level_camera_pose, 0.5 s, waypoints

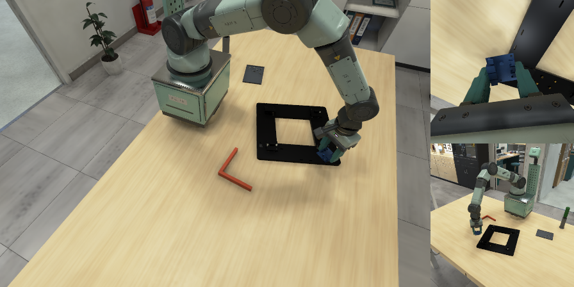R 379 646 459, 0 100 0, -44 0 90, 45. Camera 743, -1 79 61, 100 1 0
R595662365500600500456500590045

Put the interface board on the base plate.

R603664384500600500415500552037
